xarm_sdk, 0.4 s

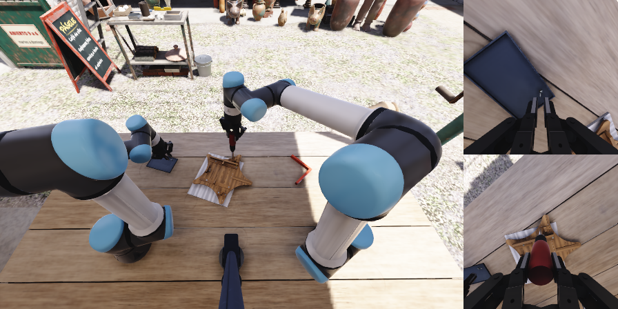R 484 -10 220, -2 0 -100, -57 -82 1, 34. L 480 343 61, 11 -16 -98, 60 -78 19, 10. Camera -87 -1 855, 59 0 -81, -1 -100 0
right.set_servo_cartesian([483.7, -9.6, 220.5, 179.6, 1.0, -34.9])
right.set_gripper_position(336)
left.set_servo_cartesian([480.5, 343.2, 61.1, 169.1, 0.7, 37.5])
left.set_gripper_position(100)

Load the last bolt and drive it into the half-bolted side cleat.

right.set_servo_cartesian([483.8, -9.4, 215.6, 179.6, 1.0, -34.9])
right.set_gripper_position(0)
left.set_servo_cartesian([480.5, 343.3, 61.4, 169.1, 0.7, 37.5])
